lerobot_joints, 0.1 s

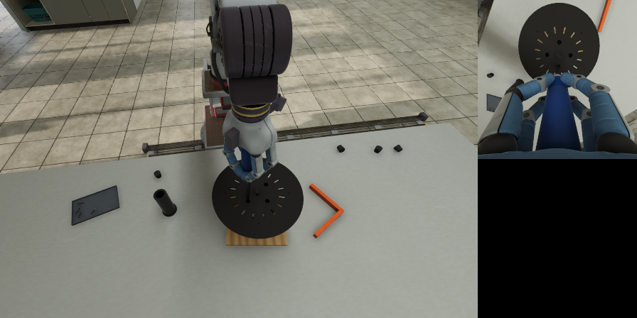R joints 1 39 64 -1 76 -41, 970 -12 303, 1 -2 -100, 77 64 -1, 8, tips 18 -11 145, 18 13 145, -18 6 145, -18 -5 146. Torso joints 380. Base. Camera 1235 -56 672, -62 6 -78, 13 99 -3
{"j1.pos": 0.7, "j2.pos": 39.3, "j3.pos": 64.0, "j4.pos": -1.1, "j5.pos": 76.3, "j6.pos": -40.5, "grip.pos": 6, "thumb_x.pos": 18.5, "thumb_y.pos": -11.2, "thumb_z.pos": 145.2, "index_x.pos": 18.4, "index_y.pos": 12.6, "index_z.pos": 145.1, "middle_x.pos": -18.4, "middle_y.pos": 5.8, "middle_z.pos": 144.9, "ring_x.pos": -18.4, "ring_y.pos": -5.4, "ring_z.pos": 145.7, "t1.pos": 379.9, "forward.pos": 0.0, "left.pos": 0.0, "turn_left.pos": 0.0}

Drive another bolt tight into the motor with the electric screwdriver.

{"j1.pos": 0.5, "j2.pos": 35.4, "j3.pos": 70.2, "j4.pos": -0.8, "j5.pos": 73.6, "j6.pos": -40.4, "grip.pos": 0, "thumb_x.pos": 16.7, "thumb_y.pos": 6.5, "thumb_z.pos": 135.6, "index_x.pos": 24.4, "index_y.pos": -14.5, "index_z.pos": 130.4, "middle_x.pos": -12.4, "middle_y.pos": -12.3, "middle_z.pos": 134.9, "ring_x.pos": -12.4, "ring_y.pos": 15.5, "ring_z.pos": 133.9, "t1.pos": 380.0, "forward.pos": 0.0, "left.pos": 0.0, "turn_left.pos": 0.0}
